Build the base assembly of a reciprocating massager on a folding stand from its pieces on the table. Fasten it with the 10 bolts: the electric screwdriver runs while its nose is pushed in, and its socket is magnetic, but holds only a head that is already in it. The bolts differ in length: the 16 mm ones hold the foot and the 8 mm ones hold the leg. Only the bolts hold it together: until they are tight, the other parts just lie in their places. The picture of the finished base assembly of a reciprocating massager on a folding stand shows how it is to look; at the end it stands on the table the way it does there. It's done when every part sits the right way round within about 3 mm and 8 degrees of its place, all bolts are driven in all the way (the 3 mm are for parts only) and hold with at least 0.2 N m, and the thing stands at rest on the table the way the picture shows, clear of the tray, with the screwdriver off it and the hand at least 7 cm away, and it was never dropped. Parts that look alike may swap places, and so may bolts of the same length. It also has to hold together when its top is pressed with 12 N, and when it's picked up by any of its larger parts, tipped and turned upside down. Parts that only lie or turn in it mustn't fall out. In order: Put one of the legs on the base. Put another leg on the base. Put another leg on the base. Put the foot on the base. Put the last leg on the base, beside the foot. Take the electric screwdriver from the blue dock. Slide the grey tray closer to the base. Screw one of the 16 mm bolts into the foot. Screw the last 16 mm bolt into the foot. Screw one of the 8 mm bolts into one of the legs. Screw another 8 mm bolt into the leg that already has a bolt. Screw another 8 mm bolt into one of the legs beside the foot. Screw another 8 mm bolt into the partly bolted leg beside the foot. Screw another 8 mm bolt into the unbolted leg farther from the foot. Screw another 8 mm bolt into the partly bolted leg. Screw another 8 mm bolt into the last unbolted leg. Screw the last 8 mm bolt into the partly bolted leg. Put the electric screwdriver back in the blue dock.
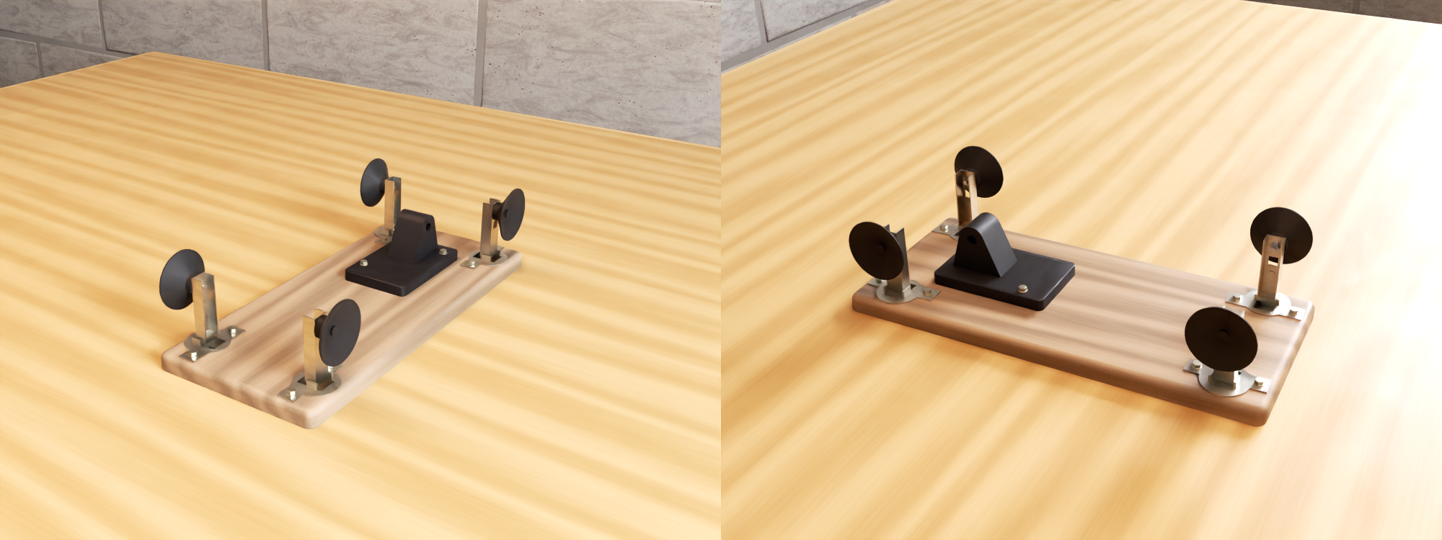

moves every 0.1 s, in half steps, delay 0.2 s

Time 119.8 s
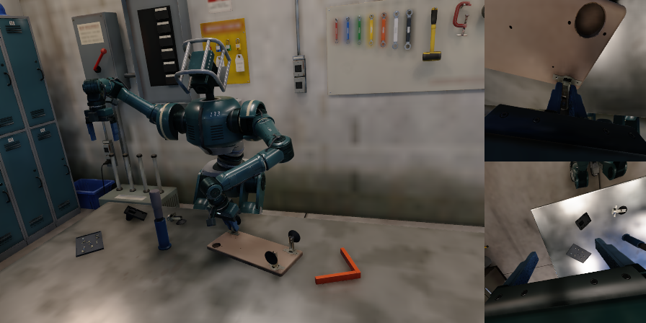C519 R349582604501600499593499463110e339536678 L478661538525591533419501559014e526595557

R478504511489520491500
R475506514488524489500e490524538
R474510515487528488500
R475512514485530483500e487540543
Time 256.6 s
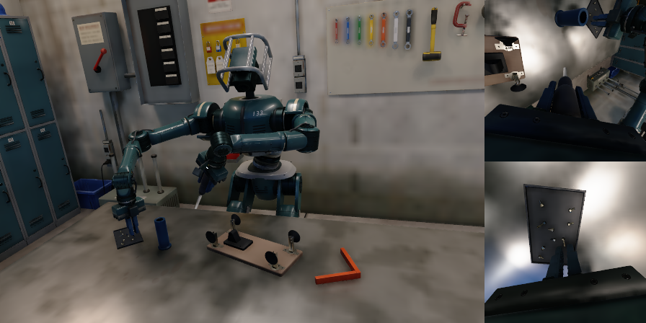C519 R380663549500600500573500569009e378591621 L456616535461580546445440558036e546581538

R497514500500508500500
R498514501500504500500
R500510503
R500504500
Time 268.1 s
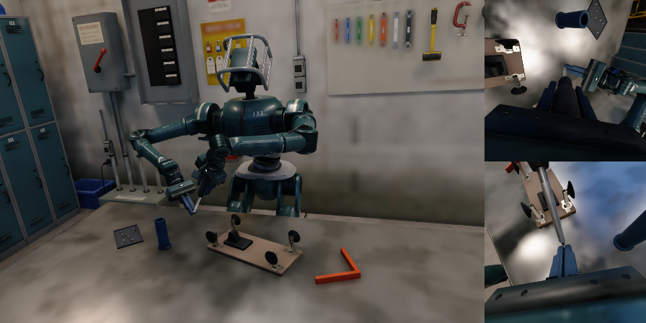C519 R439649552546570445423500436002e372595643 L455618535461580546445440558036e545582538

L500500503
L498500501
L498502501
L498502501
L498502501
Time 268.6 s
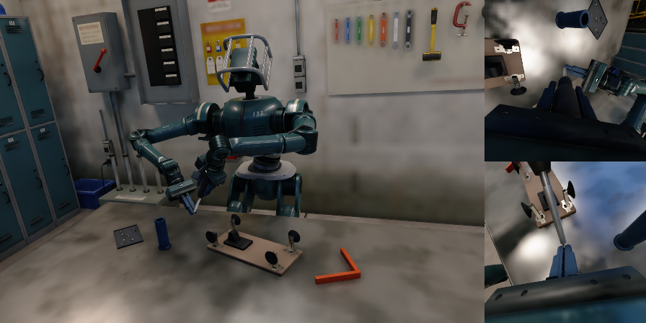C519 R439649553546570445423500436002e372595643 L454618535461580546445440558036e545583538

L498500501494514508500
L497500503485532519500
L498500504474552531500
L498500504466570540500
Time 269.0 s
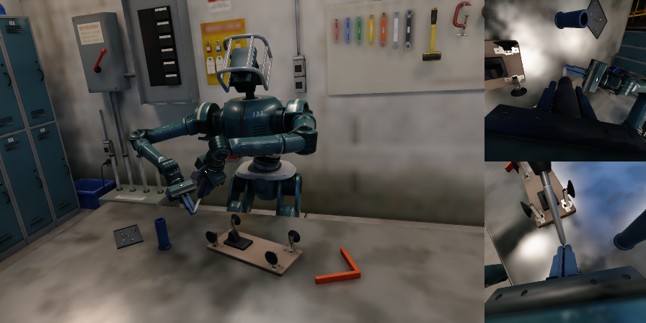C519 R439649553546570446423500436002e372595643 L454618535461580546449440561036e545583538

L500502503463578546500
L500502503462580547500
L500500503465572542500
L498500501471558534500
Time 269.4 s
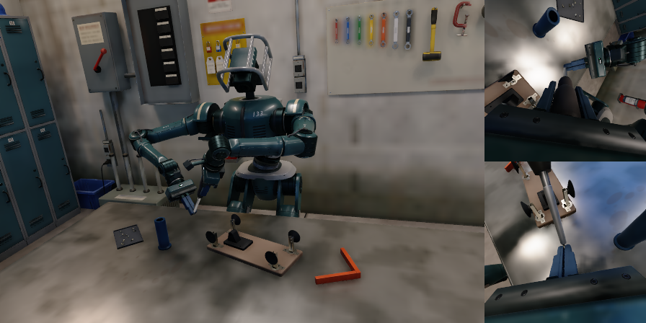C519 R439650553546570446423500436001e372595643 L454618535461580546502451587036e544586538

L498502501482538521500
L500502500
hold
hold
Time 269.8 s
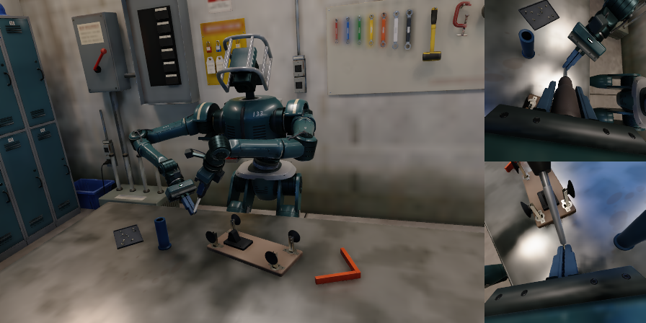C519 R439650553546570446423500436002e372595643 L454618535461580546549476584036e544588539

hold
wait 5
L498502501503494497500
L498500501515466481500
L497500503529438464500
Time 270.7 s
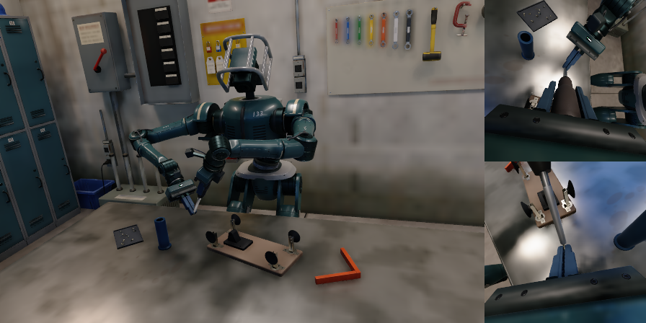C519 R439649553546570446423500436002e372595643 L454618535461580546550476583036e544589539

L498500504537424457500
L500500503538420456500
L501502502540420454500
L500502503538424456500
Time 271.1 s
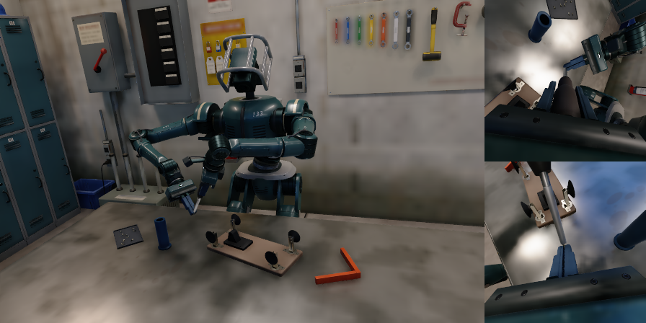C519 R439649553546570446423500436001e372595643 L454618535461580545499450587036e544587538

L500502503526446469500
L501502502512478487500
L500502500491522511500e497498500
L497502500472558532500
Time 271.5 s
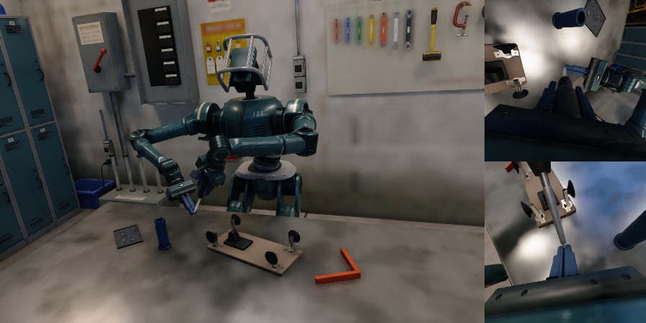C519 R439649553546570446423500436001e372595643 L454619535461580546449440561036e545584538

L496498501463574543500
L497498503462578547500
L498500504463576546500
L498500504465570542500
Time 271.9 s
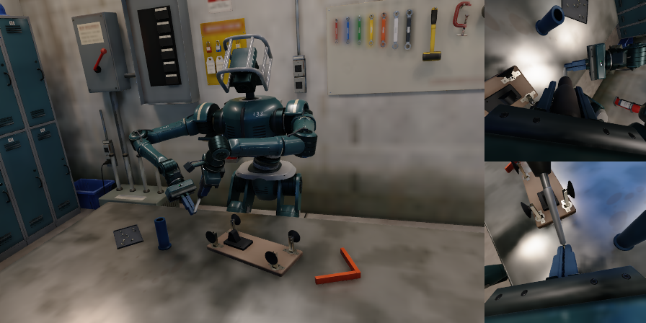C519 R439649553546570445423500436002e372595643 L454618535461580546495449586036e544585538

R500500500 L498500501475554532500
L498500501484534522500
L498500501492516509500
hold
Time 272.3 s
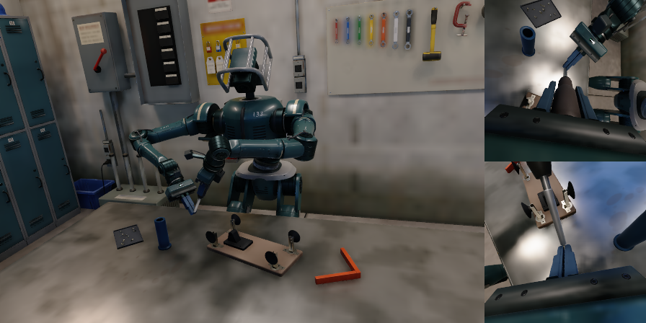C519 R439649553546570445423500436001e372595643 L454619535461580546546474585036e544588539

hold
hold
hold
hold
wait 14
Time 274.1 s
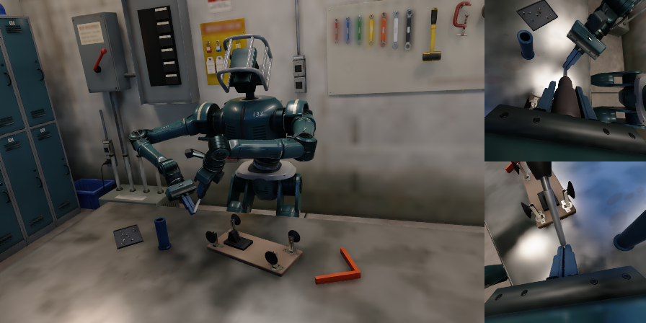C519 R439649553546570445423500436001e372595643 L453619535461580546550477583036e544589539

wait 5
L500498500500500503500
hold
hold
hold
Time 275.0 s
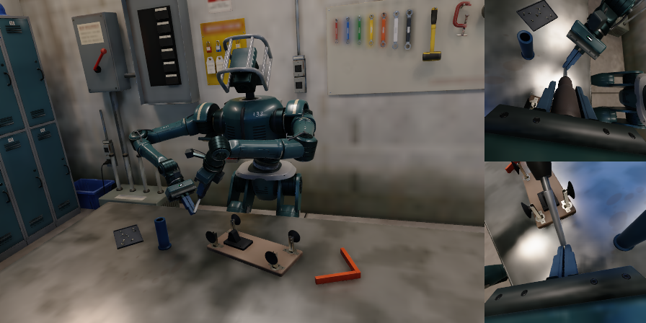C519 R439649553546570445423500436001e372595643 L454619535461580545550477583036e544589539

hold
hold
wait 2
R500500500500500500515
R502502499500500500508
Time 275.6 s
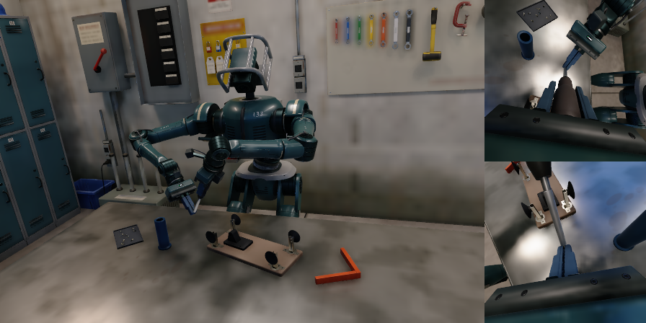C519 R439649553546570445423500436002e372595643 L454619535461580545551477583036e544589539

hold
R500500500
hold
hold
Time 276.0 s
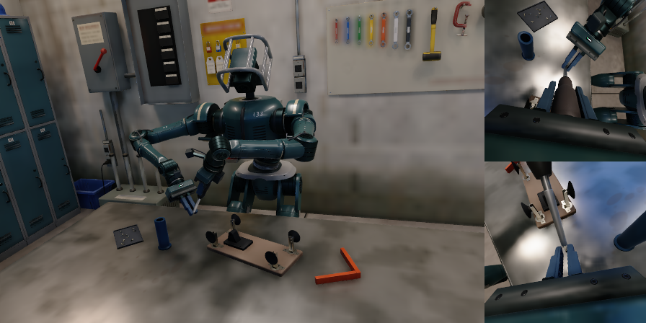C519 R440649552546570445423500436010e372595643 L453619535460580545550478583036e544589539

hold
R495498504 L504494499
R489496509500498503500 L510486494500500497500
R475494511495492512500 L522472483498494491500
R454496511490482525500 L536462471493484483500
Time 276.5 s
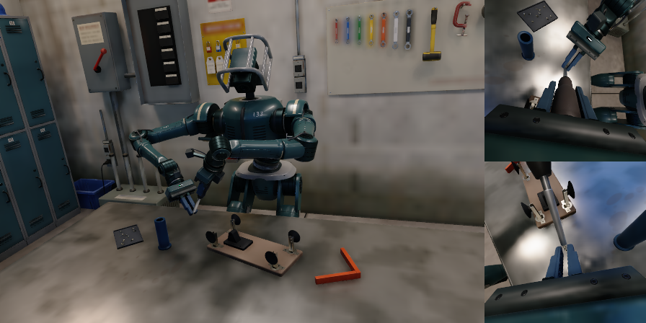C519 R439649553546570445423500436010e372595643 L454618535460580545550478583036e544589538

R430502505486470539500 L549460459486474469500
R412510497482460553500 L560460450481464461500
R404512494480452563500 L566464442476458457500
R404512497483446566500e499482508 L571470438474454459500
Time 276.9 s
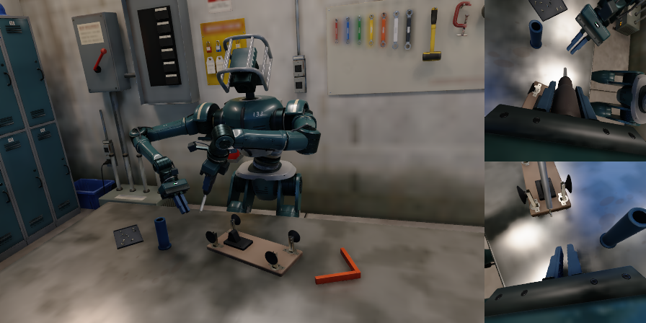C519 R427649554538575446438477425010e371592649 L463611528470589534533476591036e548577538

R405512495489444566500 L568482441474456464500
R407514491491444566500 L563500445474460470500
R407512491495442563500 L548526458480470477500
R406508493499442562500 L530542474488484486500
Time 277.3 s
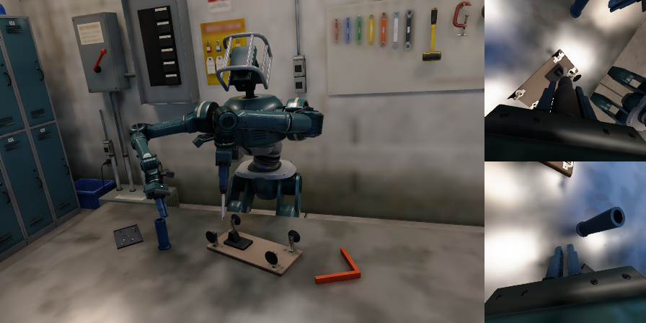C519 R408651554523583448484451414010e370589651 L476605516488599511499489599036e551568539

R405508495503440561500 L514554488495494494500
R407508497507440560500 L503558497
R408510496510440560500 L500548503
R412514494515440556500 L500532503
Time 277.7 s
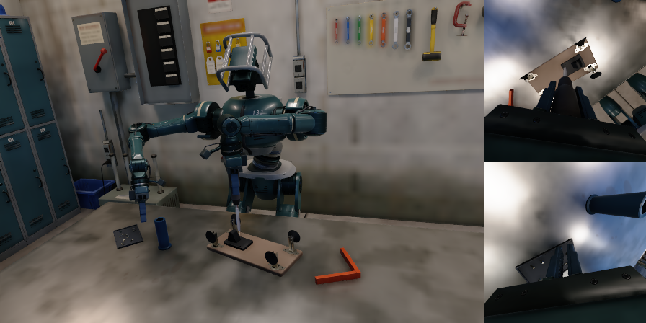C519 R388654552504588453545456422010e370588649 L484614510499600500483500599036e553569539

R424520495514450546500 L498516501
R442524495511464533500e501498480 L498506501
R466524498507478520500
R487518498
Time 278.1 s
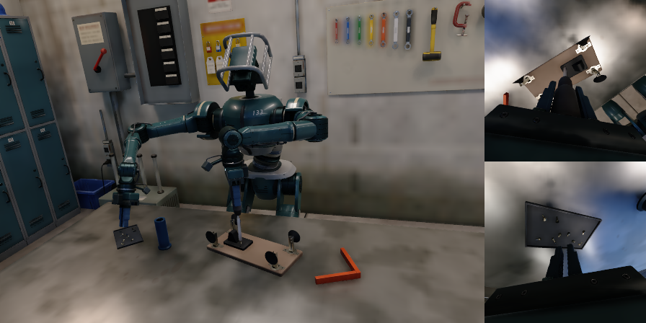C519 R367658551485590460587493451010e371588644 L484622510499600500483500599036e554574538

R499512498500498503500 L500496500
R500506500
hold
hold
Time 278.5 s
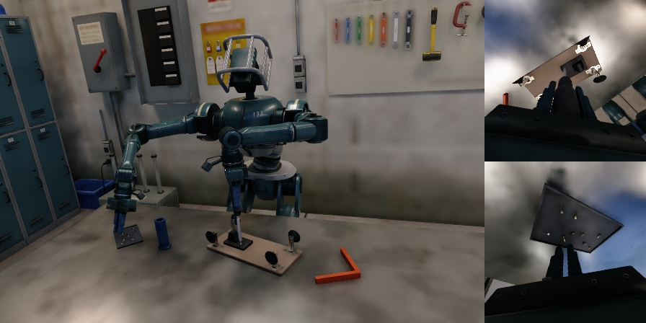C519 R364662550482590460590500457010e371588643 L484622510499600500483500599036e554574538

hold
hold
hold
hold
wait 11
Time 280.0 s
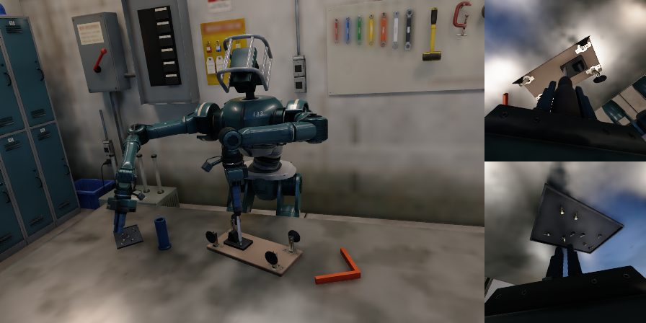C519 R364662551482590460590500457010e371588643 L484622510499600500483500599036e554574538

hold
hold
hold
hold
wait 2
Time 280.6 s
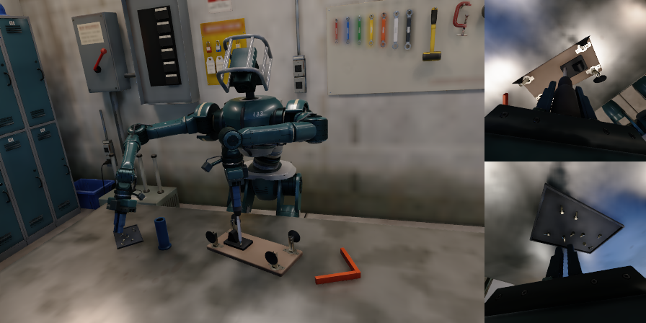C519 R364662551482590460590500457010e371588643 L484622510499600500483500599036e554574538

hold
hold
hold
hold
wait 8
